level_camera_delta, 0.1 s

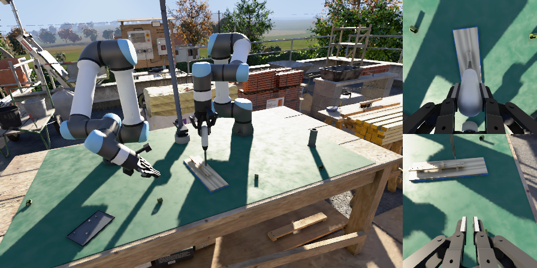R -228 551 795, 65 72 25, 36 0 -93, 10. L -8 427 938, 0 100 -2, -94 -1 -35, 32. Camera 676, -2 43 90, 100 5 0

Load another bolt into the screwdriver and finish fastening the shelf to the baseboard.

R500500500 L501514500500500500490
